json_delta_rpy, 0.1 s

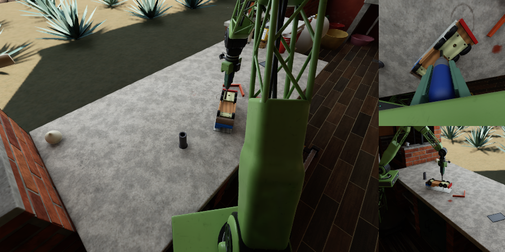R 781 -141 201, -4 -2 -100, 61 -79 -1, 32. Base. Head -8 48. Camera 18 184 740, 66 -9 -74, -14 -99 0

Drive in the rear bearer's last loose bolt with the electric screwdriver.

{"arm": {"position": {"x": 0.0, "y": 0.0, "z": -0.6}, "grip": 0.00}}
